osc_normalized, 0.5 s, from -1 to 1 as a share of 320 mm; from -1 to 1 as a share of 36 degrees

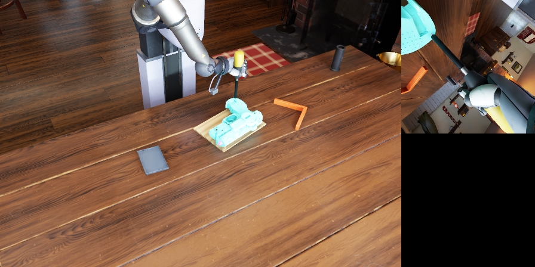R 381 103 173, 56 80 -22, -83 54 -17, 0, tips 31 50 88, 16 28 67, 5 26 65, -7 22 62. Base. Camera 1259 -654 884, -63 39 -67, 52 85 1

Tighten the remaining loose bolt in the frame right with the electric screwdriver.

[-0.001, -0.004, -0.010, 0.016, -0.006, 0.000, 1.00, 0.000, 0.000, 0.000, 0.000, 0.000, 0.000, 0.000, 0.000, 0.000, 0.000, 0.000, 0.000, 0.000, 0.000, 0.000]
